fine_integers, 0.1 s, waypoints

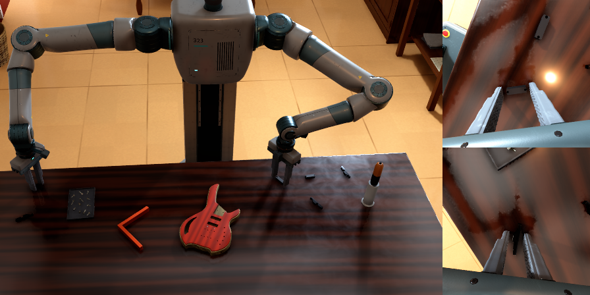R 368 -687 14, 0 0 -100, 82 -57 0, 28. L 392 246 19, 0 0 -100, 81 59 0, 52. Base. Camera 1805 -134 1547, -72 7 -69, 8 100 3
36827,-68670,1404,-27803,-14591,21,2777,39156,24573,1892,14261,27989,7,5206,0,0,0

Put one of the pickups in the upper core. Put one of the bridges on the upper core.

36858,-68694,1433,-27802,-14597,19,0,39166,24552,1962,14258,27991,9,1042,11,27,4
